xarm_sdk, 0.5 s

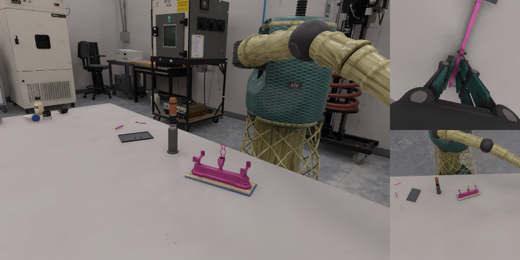R 886 259 23, 0 -1 -100, 14 -99 1, 16. Camera 1378 -160 429, -92 -22 -32, -24 97 3
arm.set_servo_cartesian([886.0, 259.2, 23.1, 179.7, 0.2, 8.0])
arm.set_gripper_position(124)

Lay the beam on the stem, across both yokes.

arm.set_servo_cartesian([886.1, 259.0, 23.6, 179.7, 0.1, 8.0])
arm.set_gripper_position(3)
